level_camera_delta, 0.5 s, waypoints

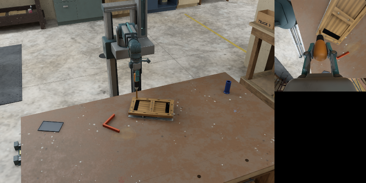R -27 987 1615, 0 100 -1, 34 -1 -94, 34. Base. Camera 1209, -1 56 83, 100 2 0

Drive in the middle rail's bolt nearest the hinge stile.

R544482474501500500466 B500500500
